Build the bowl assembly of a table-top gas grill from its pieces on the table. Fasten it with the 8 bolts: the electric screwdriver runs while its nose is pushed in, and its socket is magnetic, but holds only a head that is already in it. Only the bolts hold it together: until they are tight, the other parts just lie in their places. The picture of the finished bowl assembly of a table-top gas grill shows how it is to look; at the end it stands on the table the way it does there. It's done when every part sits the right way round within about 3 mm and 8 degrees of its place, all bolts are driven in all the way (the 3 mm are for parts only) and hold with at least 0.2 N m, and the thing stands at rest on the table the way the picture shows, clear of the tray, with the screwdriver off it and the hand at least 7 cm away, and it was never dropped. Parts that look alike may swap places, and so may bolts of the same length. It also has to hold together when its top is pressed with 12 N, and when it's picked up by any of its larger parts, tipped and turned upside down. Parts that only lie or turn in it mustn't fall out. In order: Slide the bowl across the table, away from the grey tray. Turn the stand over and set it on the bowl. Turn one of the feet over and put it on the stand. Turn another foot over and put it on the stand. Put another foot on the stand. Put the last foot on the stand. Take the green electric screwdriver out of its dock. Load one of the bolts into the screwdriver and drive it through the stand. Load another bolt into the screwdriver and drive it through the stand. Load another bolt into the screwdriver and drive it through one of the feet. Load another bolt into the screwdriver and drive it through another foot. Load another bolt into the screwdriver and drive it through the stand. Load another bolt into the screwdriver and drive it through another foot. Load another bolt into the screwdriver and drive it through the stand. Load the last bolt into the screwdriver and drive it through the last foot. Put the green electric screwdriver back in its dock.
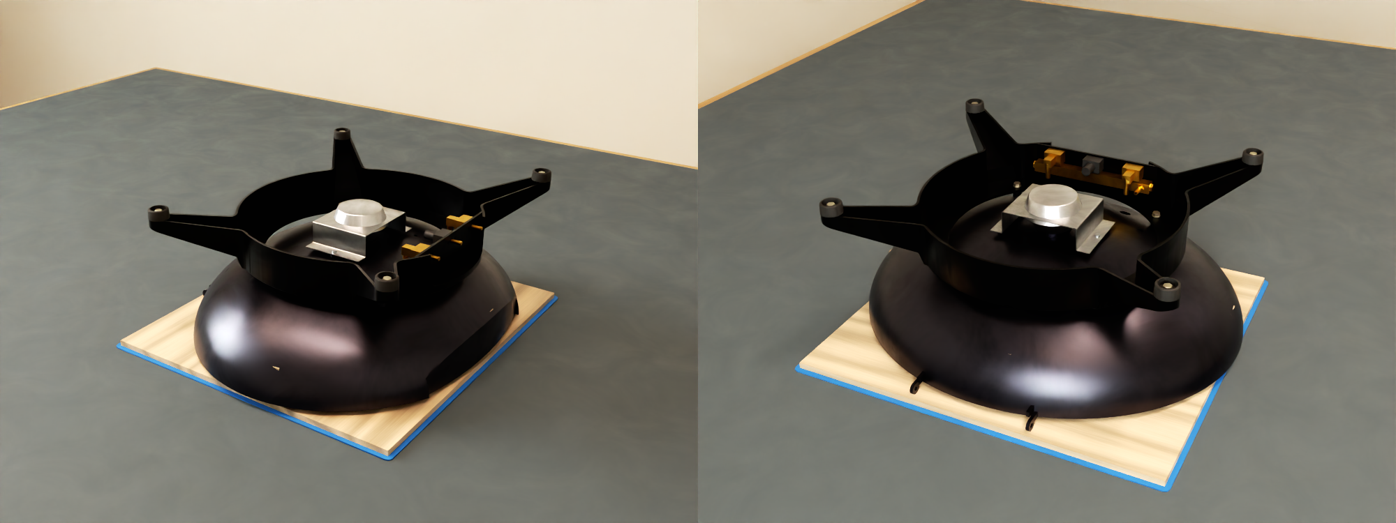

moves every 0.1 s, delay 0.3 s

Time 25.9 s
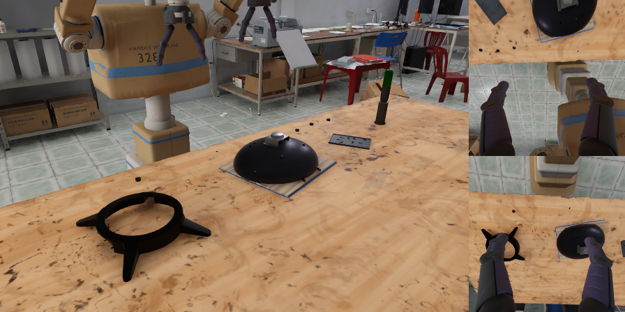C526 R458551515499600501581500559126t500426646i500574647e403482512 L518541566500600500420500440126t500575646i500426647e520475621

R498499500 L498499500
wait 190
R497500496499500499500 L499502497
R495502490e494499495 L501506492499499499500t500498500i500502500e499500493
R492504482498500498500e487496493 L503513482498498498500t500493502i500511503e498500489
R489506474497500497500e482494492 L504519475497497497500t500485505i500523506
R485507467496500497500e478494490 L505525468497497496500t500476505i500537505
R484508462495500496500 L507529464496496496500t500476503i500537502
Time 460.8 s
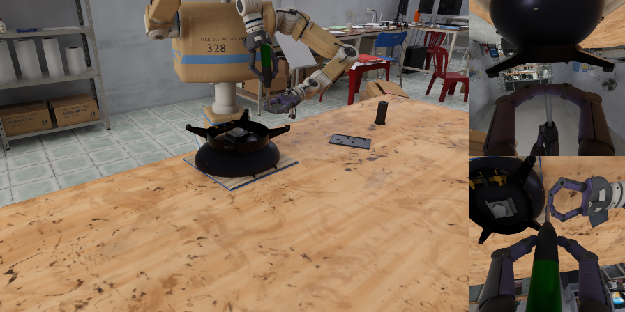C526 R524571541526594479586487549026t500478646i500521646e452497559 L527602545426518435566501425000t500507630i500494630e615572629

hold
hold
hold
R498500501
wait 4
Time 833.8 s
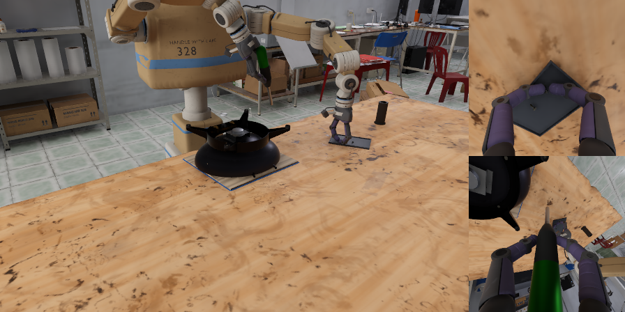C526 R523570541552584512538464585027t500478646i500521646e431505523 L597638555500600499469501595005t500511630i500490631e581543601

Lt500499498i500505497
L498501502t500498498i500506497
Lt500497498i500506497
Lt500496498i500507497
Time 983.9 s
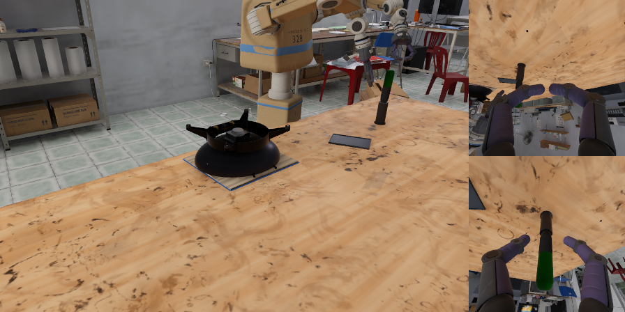C526 R642594614531594487541499591056t500464646i500536646e580508592 L699582668495577436600501493005t500511630i500489630e671517761

hold
hold
hold
hold
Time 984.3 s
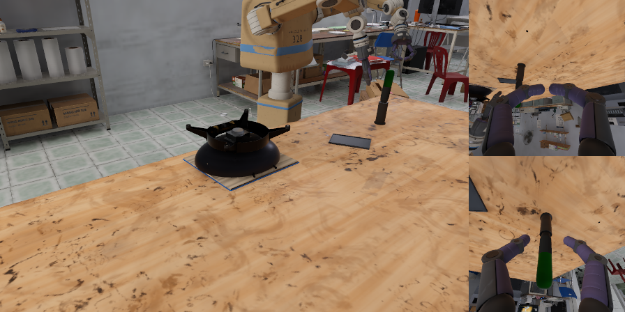C526 R640592615530595487541499591056t500464646i500536646e580506592 L699582668495577436600501493005t500511630i500489630e671517761

hold
hold
hold
hold
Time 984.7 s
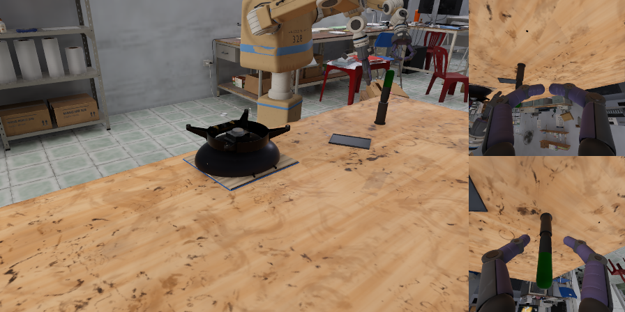C526 R640592615530595488541499591056t500464646i500536646e580506592 L699582668495577436600501493005t500511630i500489630e671517761

hold
hold
hold
hold
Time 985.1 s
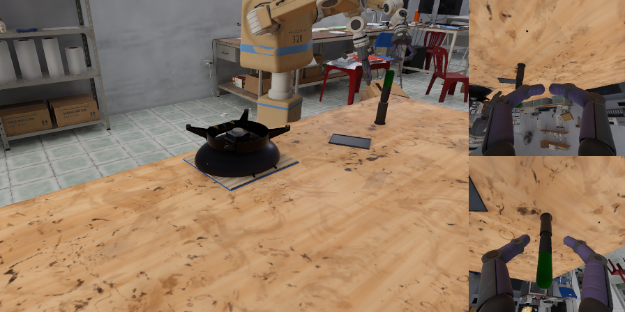C526 R640592615530595488541499591056t500464646i500536646e580506592 L699582668495577436600501493005t500511630i500489630e671517761

done
